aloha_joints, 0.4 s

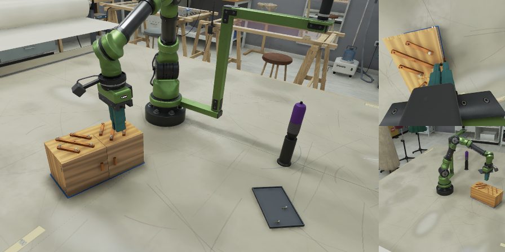R joints -44 19 -36 102 -144 -78 42, 374 101 929, -5 2 -100, 28 96 1, 6. Camera 879 607 1348, -75 -42 -51, -52 85 6
[-0.766, 0.326, -0.629, 1.780, -2.518, -1.366, 0.726, 0.06]

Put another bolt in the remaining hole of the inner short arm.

[-0.623, 0.306, -0.713, 1.776, -2.374, -1.561, 0.907, 0.00]
